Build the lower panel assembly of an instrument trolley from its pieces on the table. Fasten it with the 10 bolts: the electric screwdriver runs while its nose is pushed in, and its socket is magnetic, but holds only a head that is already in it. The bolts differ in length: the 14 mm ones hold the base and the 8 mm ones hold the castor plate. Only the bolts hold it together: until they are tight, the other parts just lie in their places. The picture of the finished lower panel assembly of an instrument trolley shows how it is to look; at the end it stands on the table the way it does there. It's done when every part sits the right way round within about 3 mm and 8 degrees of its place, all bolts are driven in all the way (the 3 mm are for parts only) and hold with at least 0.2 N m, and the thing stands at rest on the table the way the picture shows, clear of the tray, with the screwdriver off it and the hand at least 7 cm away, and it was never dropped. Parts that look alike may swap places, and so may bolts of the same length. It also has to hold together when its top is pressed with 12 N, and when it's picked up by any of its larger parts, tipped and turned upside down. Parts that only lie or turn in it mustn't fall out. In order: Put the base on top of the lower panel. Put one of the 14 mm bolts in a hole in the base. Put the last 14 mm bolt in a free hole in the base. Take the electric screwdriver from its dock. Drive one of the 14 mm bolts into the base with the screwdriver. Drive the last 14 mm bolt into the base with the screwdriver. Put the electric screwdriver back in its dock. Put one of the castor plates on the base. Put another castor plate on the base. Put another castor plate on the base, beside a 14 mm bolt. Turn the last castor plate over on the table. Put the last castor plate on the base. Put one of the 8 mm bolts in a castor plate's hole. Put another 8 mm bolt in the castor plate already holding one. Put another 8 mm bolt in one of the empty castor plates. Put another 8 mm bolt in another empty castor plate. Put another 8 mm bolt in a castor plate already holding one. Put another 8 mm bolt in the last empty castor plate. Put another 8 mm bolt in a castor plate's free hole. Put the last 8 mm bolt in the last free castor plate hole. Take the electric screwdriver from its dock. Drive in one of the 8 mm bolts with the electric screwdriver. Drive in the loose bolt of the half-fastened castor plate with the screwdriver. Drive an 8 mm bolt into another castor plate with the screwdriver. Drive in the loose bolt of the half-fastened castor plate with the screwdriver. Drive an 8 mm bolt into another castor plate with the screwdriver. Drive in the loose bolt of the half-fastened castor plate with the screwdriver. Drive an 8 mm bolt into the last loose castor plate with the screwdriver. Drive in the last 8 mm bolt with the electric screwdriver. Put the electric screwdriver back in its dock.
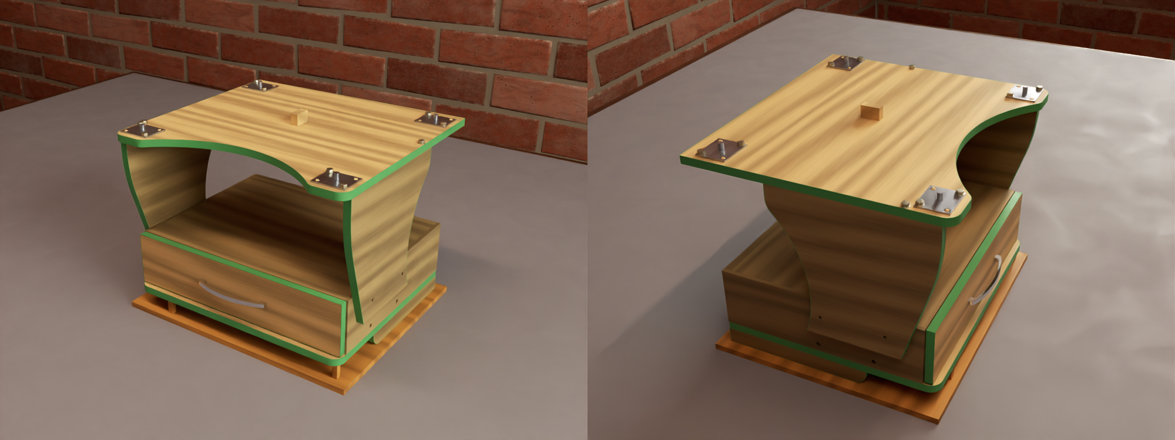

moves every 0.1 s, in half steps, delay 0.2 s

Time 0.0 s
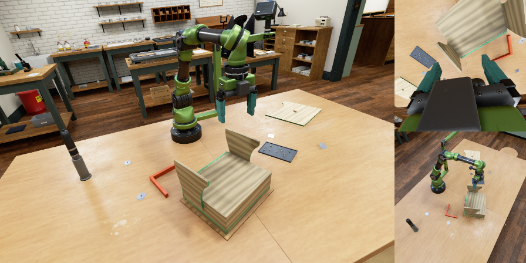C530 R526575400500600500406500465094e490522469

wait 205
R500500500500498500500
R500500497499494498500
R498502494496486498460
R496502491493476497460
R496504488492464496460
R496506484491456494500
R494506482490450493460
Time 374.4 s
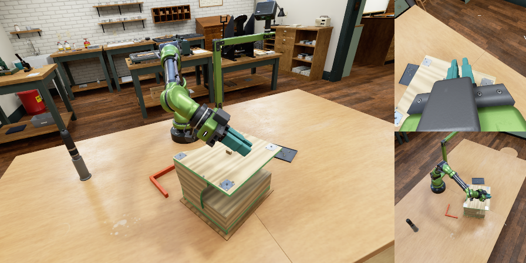C530 R531578364575560473466500406012e476528455

R564502575507510517500
R564512575507510517500
R564520575509512516500
R562526573509512516500
R562530573509512516500
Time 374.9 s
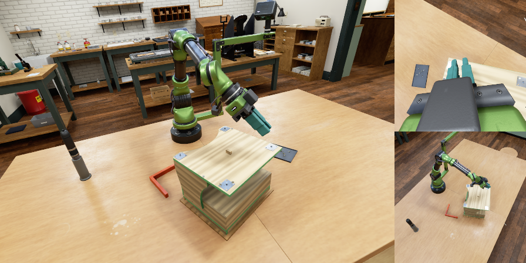C530 R550580386560574470455500411012e483520471

R561538572509512516500
R560542570510512515500
R559544568510512515500
R558548567510512515500
R556550568510512515500
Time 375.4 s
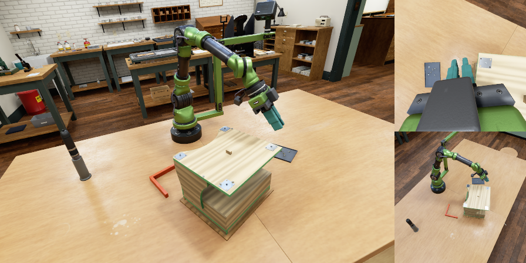C530 R565590404546584470446500416012e490519478

R556552568510512515500
R554556565512512513500
R552560561512512513500
R549562558512512513500
R547570555511512512500
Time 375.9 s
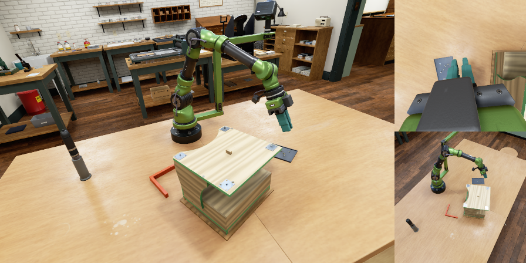C530 R580605421531592475437500422012e503523478

R543576553511512512500
R538580549512512513500
R534582544514512512500e566546502
R528578536511510509500
R524570527509508509500
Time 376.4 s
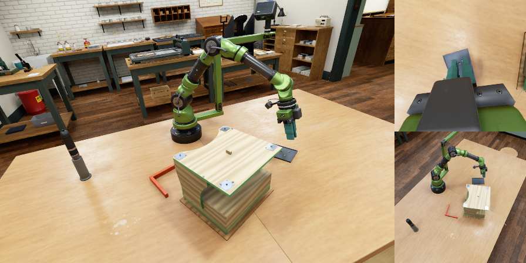C530 R591626435517597483428500430012e521534478

R517556520506506505500
R509538513504502502500
R505520506
R502510503
hold
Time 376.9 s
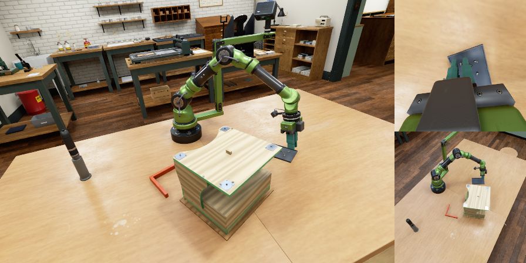C530 R595639440512598487425500433012e529542477

R500502500
hold
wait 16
R500502500
R500504500
R500510500
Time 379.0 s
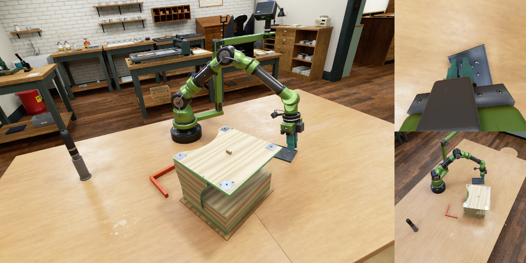C530 R595639440512598487425500433012e529542477

R498516501501500502500
R498518501
R502518499
R502516499
R500514500
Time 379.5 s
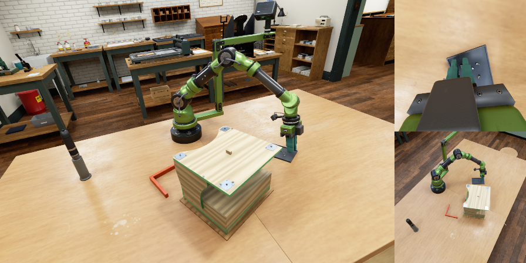C530 R595643440511599488426500433012e531544477

R500510500
hold
R502502499
R500502500500500500488
hold
hold
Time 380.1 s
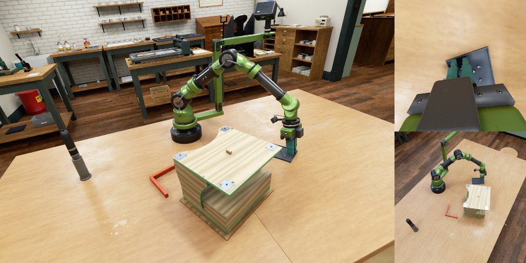C530 R595646440511599488426500433012e531545476

hold
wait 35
R500498500
R500494500
R499484496498504497500
R495474489495510496500
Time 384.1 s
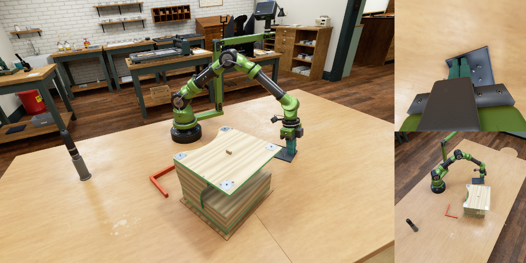C530 R595645440511599488425500433006e531545476

R486464478490520493500
R482454464485528489500
R476448453479536488500e476468525
R470446445476544487500e476472522
R466444443475546489500e480476524
